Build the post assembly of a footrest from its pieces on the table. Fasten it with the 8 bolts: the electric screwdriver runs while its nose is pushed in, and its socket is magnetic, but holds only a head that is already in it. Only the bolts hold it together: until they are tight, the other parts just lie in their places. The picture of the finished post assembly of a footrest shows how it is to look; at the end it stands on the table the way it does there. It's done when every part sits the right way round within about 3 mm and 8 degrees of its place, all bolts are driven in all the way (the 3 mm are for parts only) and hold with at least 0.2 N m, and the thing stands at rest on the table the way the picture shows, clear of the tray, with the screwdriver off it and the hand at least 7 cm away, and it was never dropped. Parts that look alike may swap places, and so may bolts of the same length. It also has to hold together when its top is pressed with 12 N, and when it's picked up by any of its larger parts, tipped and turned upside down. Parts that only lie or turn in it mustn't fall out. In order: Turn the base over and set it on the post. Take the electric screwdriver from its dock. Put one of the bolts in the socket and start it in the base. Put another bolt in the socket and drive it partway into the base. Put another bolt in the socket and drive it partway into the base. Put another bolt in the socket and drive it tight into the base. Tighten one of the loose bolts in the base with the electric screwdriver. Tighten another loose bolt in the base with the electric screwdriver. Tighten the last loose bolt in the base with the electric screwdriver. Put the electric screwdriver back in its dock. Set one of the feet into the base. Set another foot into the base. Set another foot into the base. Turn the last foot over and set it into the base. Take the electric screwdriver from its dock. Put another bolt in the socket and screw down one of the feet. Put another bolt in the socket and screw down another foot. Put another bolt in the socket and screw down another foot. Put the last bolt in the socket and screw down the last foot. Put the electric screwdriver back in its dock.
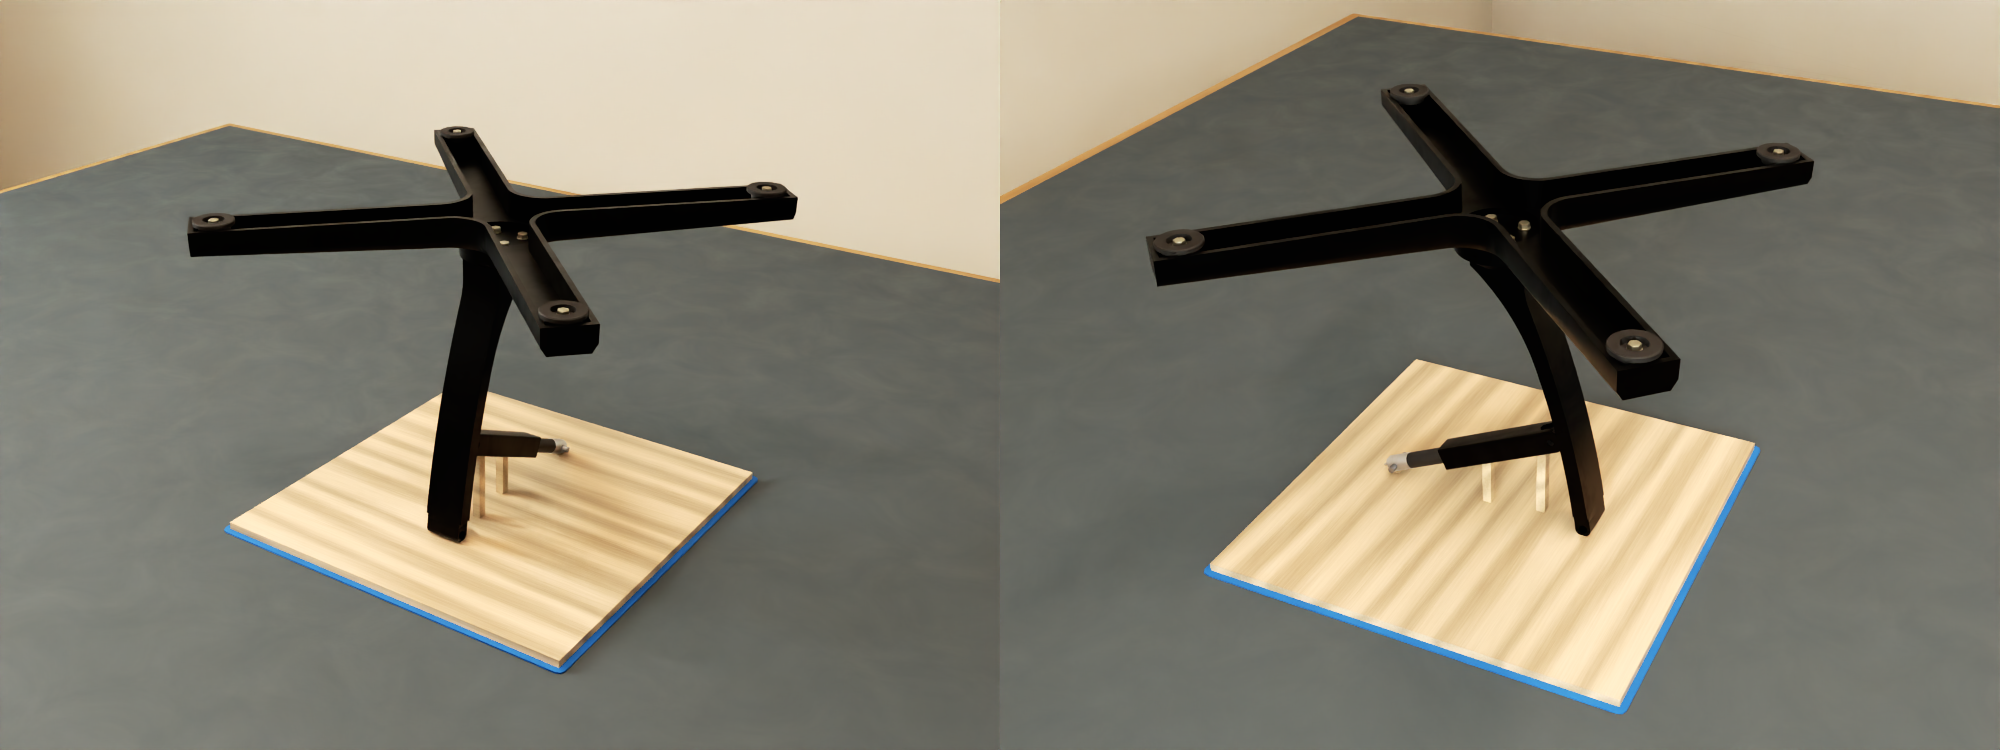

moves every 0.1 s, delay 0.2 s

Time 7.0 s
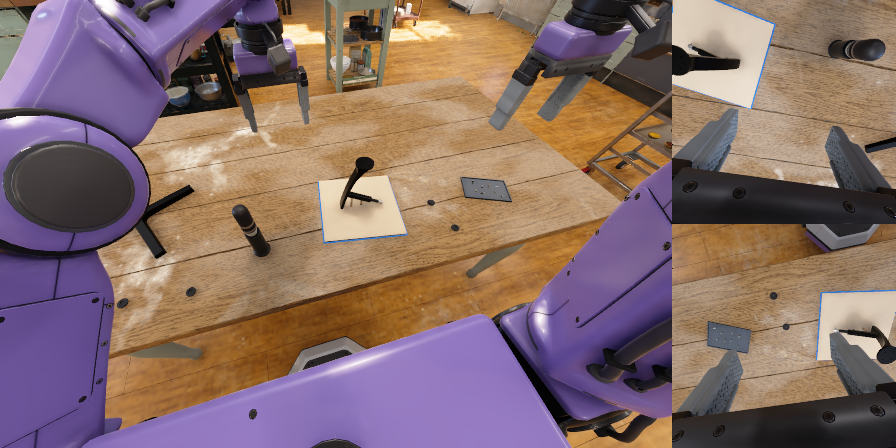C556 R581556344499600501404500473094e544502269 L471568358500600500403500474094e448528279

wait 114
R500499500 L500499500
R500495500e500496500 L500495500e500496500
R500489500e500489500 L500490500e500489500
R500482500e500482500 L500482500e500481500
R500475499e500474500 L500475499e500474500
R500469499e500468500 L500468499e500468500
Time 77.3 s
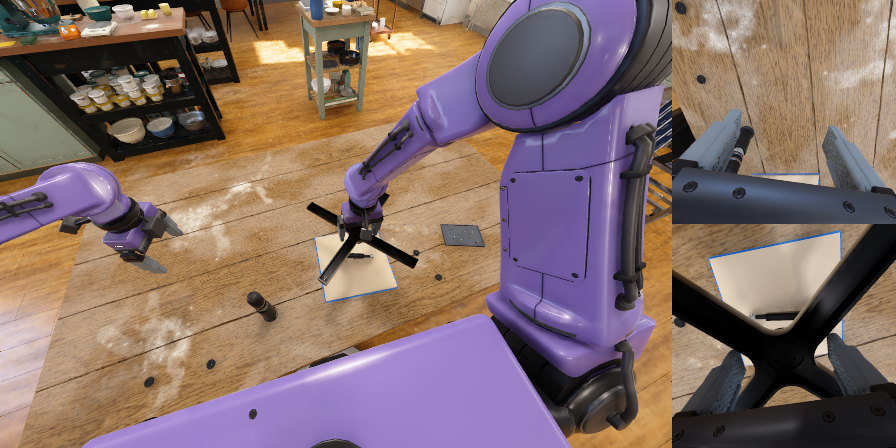C556 R515641336499600501402500479088e542516298 L400621312500600501500499600088e373544235

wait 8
R500498500
R500494500
R500487500
R500478500
R500471500
R500466500
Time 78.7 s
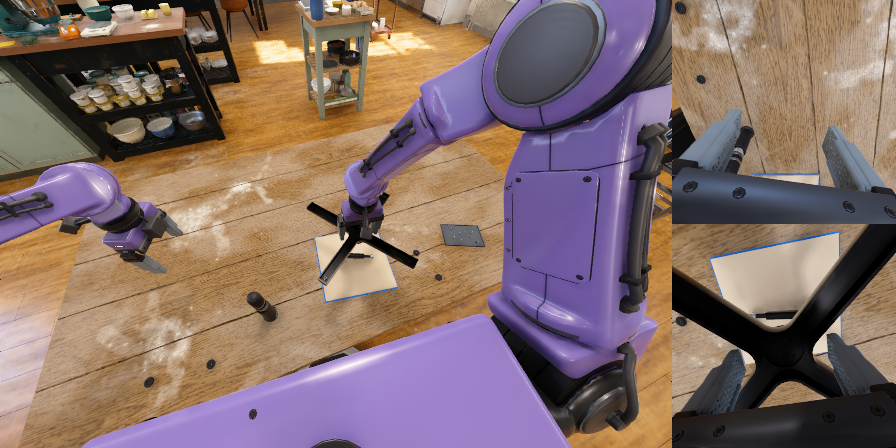C556 R515636336499600501402500479088e543515296 L400621312500600501500499600088e373544235

R500467499
R500472499
R500480499
R500489500
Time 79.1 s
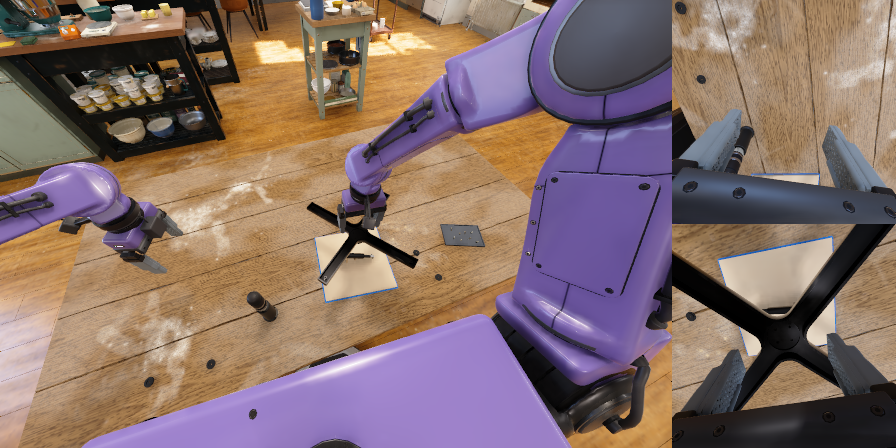C556 R515627336499600501402500479088e546510291 L400621312500600501500499600088e373544236

hold
hold
hold
hold
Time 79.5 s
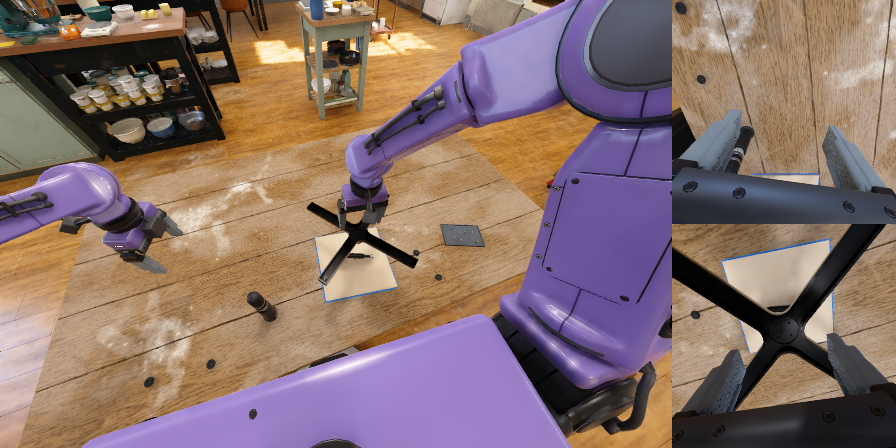C556 R515624336499600501402500479088e547509289 L400621312500600501500499600088e373544235

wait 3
B500500503
R497500500500499500500 L498500497500499500500 B501500509
R492500500500498500500 L493500492500498500500 B503500519
R485500501500496500500 L488500487500496500500 B504500529
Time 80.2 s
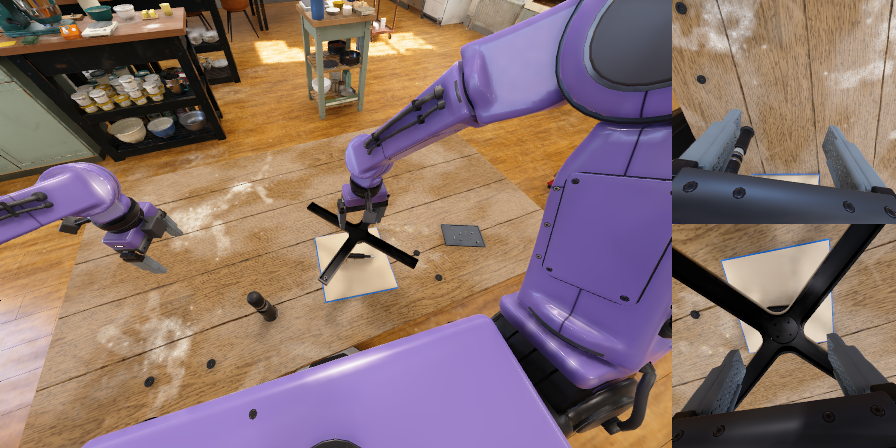C556 R514624336499600501402499479088e547509288 L399621311500600501499499600088e373544236

R479500502500495500500 L484501483500495500500 B505500538
R477500501500495500500 L483501480500495500500 B507500546
R478500501500495500500 L484500480500495500500 B508500553
R480499501500495500500 L486500481500495500500 B508500560
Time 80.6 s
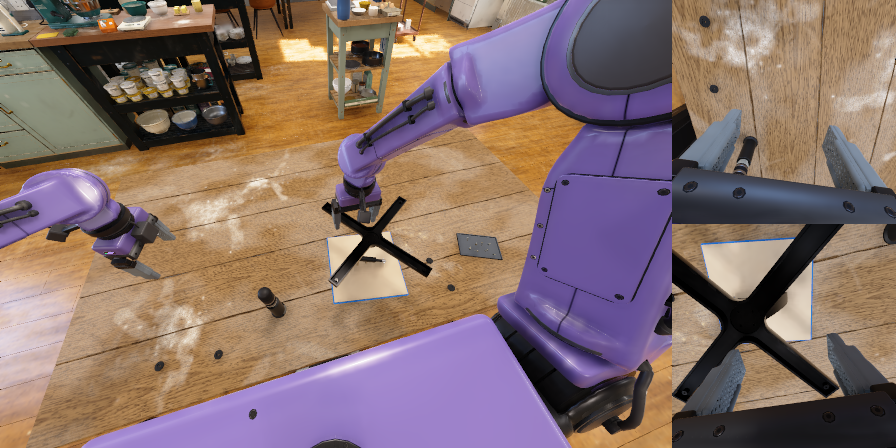C556 R509625337499600501403499474088e545510290 L396621307500600501495499600088e371546229

R482500500500495500500 L487500482500495500500 B509501566
R483499499500495500500 L489500482500496500500 B510501572
R484500500500496500500 L490500484499496500500e495521482 B510501575
R486500500500497500500 L491500487499497500500 B511501578
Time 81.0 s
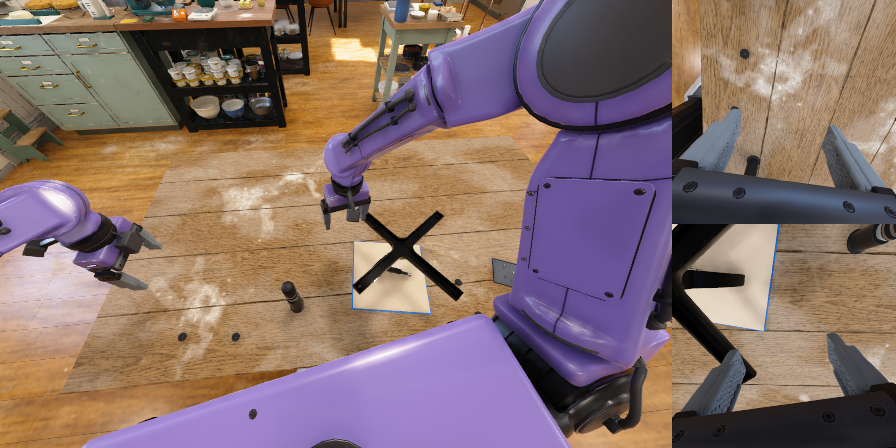C556 R503625337499600501405499469088e542511291 L391621301500600501490499599088e368552221

R489500500500498500500 L493500489 B511501581
R492500500500498500500 L495500492500498500500 B511501582
L497500494 B511501581
B511501579
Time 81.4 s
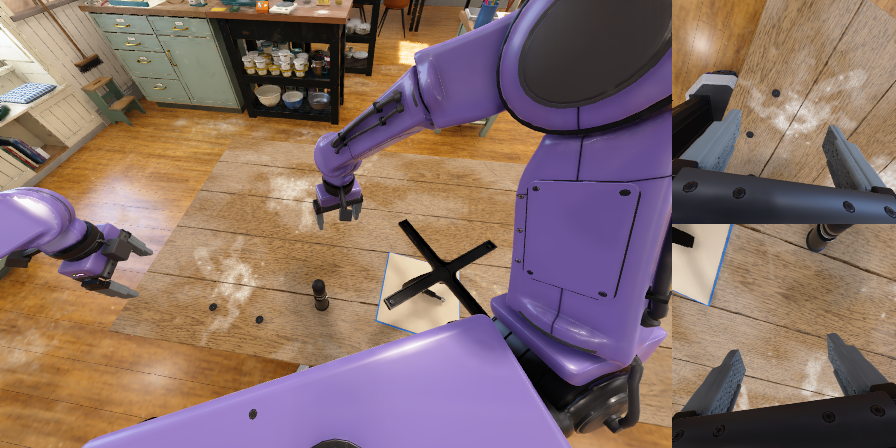C556 R500624337499600500406500466088e540512291 L389620297500600501487499599088e367558216

R501500499 L500500500 B510501576
R503500500500501500500 L502499503500501501500e500496505 B510501572
R506499500 L504499506500502501500 B509501568
R509500500500502500500 L506500508 B508501562
